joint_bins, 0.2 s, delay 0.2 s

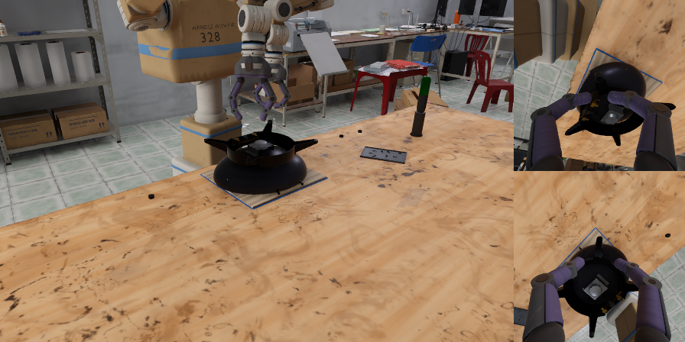R joints 118 15 -123 88 -74 16 -56, 465 -249 237, 12 -19 -97, -83 -56 0, 46, tips 0 -31 146, 0 31 147. L joints 100 -1 -101 104 -70 0 36, 314 0 171, 6 -16 -99, 94 34 0, 22, tips 0 20 130, 0 -19 131. Torso joints 522. Base. Camera 1138 -950 542, -61 66 -43, 73 68 0

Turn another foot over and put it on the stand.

128 128 128 129 128 128 128 93 128 128 128 128 128 128 128 128 128 128 128 128 128 44 128 128 128 128 128 128 128 127 124 128
